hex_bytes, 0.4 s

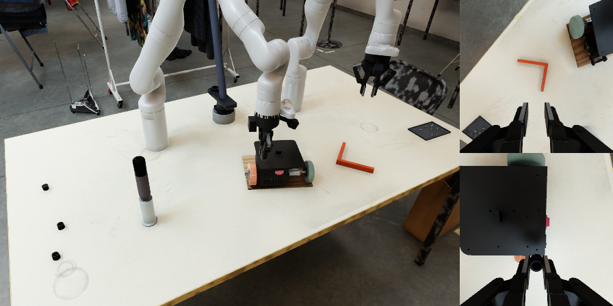R 114 635 890, 0 100 0, 8 0 -100, 18. L 463 496 1052, 0 100 0, -96 0 29, 24. Camera 787, 1 59 81, 100 -1 0

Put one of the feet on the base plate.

804801879800800800FFD801801800800800800B80
